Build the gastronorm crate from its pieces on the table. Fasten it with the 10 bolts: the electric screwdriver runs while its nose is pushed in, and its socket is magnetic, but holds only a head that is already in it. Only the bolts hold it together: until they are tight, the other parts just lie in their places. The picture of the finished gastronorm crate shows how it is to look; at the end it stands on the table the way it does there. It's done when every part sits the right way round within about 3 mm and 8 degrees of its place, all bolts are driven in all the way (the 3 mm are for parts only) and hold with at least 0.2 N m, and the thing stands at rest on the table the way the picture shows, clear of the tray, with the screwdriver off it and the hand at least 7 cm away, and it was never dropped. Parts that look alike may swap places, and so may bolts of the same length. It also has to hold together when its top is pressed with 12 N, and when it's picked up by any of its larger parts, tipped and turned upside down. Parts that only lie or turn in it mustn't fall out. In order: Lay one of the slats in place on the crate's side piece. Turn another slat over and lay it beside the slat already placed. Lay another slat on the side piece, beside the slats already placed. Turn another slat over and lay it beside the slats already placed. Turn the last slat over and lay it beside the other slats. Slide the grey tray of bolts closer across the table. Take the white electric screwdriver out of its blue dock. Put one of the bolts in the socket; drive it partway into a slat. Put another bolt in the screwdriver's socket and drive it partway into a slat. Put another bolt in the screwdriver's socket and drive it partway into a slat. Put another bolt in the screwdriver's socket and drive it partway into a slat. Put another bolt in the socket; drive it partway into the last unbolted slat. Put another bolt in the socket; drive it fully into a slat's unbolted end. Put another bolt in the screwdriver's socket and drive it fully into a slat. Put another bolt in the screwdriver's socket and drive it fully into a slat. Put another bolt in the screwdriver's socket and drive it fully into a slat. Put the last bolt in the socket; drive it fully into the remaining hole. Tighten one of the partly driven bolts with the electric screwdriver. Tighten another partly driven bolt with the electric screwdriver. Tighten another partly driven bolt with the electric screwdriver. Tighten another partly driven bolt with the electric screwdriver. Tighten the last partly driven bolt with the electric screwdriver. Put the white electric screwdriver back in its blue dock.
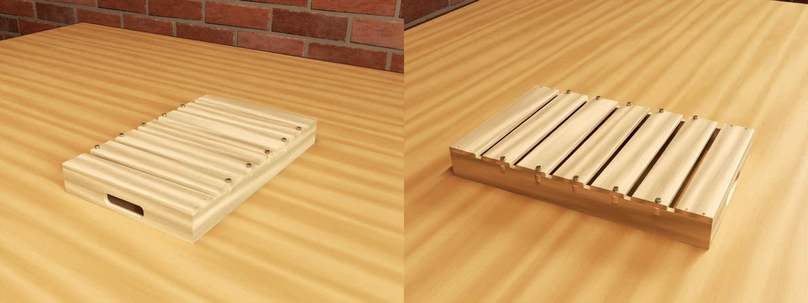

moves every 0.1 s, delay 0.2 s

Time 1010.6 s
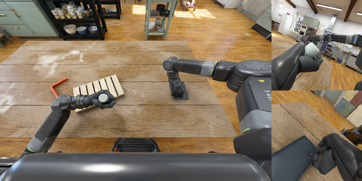C558 R570639327518598500530495405003t517534606i518560608m507543574r490540566l479539559e597563299 L477596286584529454446543428000t535437603i520463569m505465569r491469564l478470562e391615224 E500553

R506510502
R503508501
R501506500
hold
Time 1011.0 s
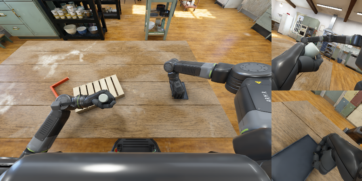C558 R572643328518598500530495405003t517534606i518560608m507543574r490540566l479539559e597565299 L477596286584529455446543428000t535437603i520463569m505465569r491469564l479470562e391615224 E500553

R501502500
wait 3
Rt500499502
hold
hold
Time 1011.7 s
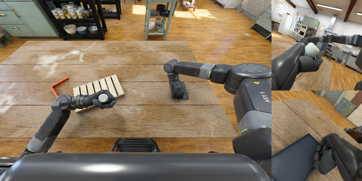C558 R572639331517598501530495405002t518535606i518560608m507543574r490540566l479539559e597561302 L477592288584529455446543428000t535437603i520463569m505465569r491469564l479470562e391610227 E500553

R501502499i500499500 Lm500488491
R501503499t500501500i500498499
Rt500503499i500496498m500500498r500500498l500501498 Lr498488490l499489485
Rt501505498i501495497m500500497r500500497l500500497
Ri501495498m500500497r500500497l501500497
R500502499t500504499m500500497r500500497l501500497
Rm500500497r500500497
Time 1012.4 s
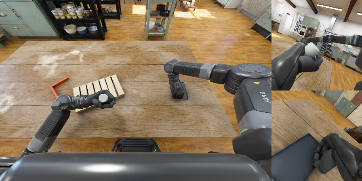C558 R572640330517598501530495405000t518539604i519555606m507543571r490540563l479539557e597561302 L477592289584529455446543428000t535437603i520463569m506465569r491469564l478470562e391610227 E500553

R500502499i500498500m500500497l500500498 Lr499488490
Rm500500497r500500497l500500498
Rt499500501i500499500m500500497l500500498
R500503499t499499502i500500501r500501498l500501498
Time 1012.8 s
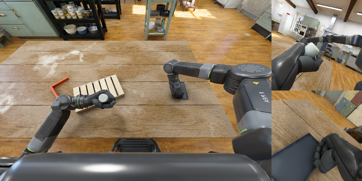C558 R572640331518598501530495405000t518540603i519554606m507543568r490540560l479539554e597562302 L477592288584529455446543428000t535437603i520463569m506465569r491469564l478470562e391610226 E500553

Ri500501501m500501499l500501500
Rt499498502m500501501r500502500l500501501
Rt499500501i500499500m500501502r500501501
Rt499502500i500497499m500501500r500501500l500501500 Li501491487
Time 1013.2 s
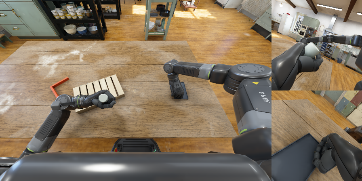C558 R574642332518598501529495405000t519540604i519554606m507544566r490541559l479540553e598564304 L478594291584529454446543428000t535437603i520463569m506465569r491469564l478470562e392612230 E500553

Rm500500498r500501498l500501499
Rt500503500m500500497l500501498
Rm500500497r500501498 Lm499489490
Ri501497499r500501498
